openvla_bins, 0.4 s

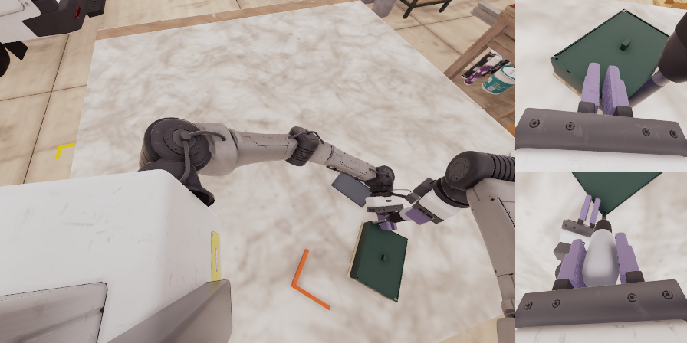R 420 104 443, 11 58 81, -82 51 -25, 34. L 453 189 595, 10 98 -17, -100 9 -4, 9. Base. Camera 1456, 0 -42 -91

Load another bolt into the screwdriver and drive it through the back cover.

128 127 125 128 128 128 37 128 128 128 128 128 128 25 128 128 128
